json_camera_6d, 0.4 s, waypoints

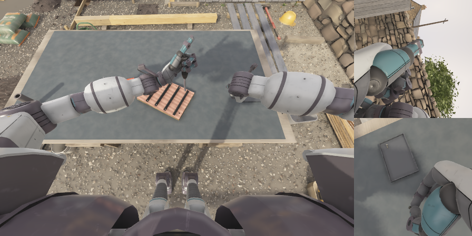R 316 -168 755, -17 -40 90, 69 60 40, 0, tips 24 49 132, 28 66 135, 9 55 82. L 90 -212 490, 80 22 -56, -47 82 -34, 0, tips 84 -118 98, 32 -44 81, 7 -42 72. Base. Head 0 68. Camera 724, 0 -38 -93
{"right": {"position": [0.316, -0.168, 0.755], "rotation": [0.706, -0.688, -0.171, 0.687, 0.605, 0.402], "gripper": 0.000, "thumb": [0.024, 0.049, 0.132], "index": [0.028, 0.066, 0.135], "middle": [0.009, 0.055, 0.082]}, "left": {"position": [0.090, -0.212, 0.490], "rotation": [-0.380, -0.532, -0.756, -0.466, 0.817, -0.341], "gripper": 0.000, "thumb": [0.084, -0.118, 0.098], "index": [0.032, -0.044, 0.081], "middle": [0.007, -0.042, 0.072]}, "base": [0.000, 0.000, 0.000], "head": [0.002, 1.185]}

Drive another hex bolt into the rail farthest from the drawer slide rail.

{"right": {"position": [0.290, -0.165, 0.745], "rotation": [0.540, -0.805, -0.245, 0.766, 0.351, 0.538], "gripper": 0.000, "thumb": [0.024, 0.051, 0.131], "index": [0.028, 0.064, 0.134], "middle": [0.009, 0.054, 0.082]}, "left": {"position": [0.114, -0.235, 0.475], "rotation": [-0.387, -0.555, -0.737, -0.476, 0.804, -0.356], "gripper": 0.000, "thumb": [0.083, -0.118, 0.098], "index": [0.032, -0.046, 0.077], "middle": [0.007, -0.046, 0.070]}, "base": [0.000, 0.000, 0.000], "head": [0.002, 1.185]}
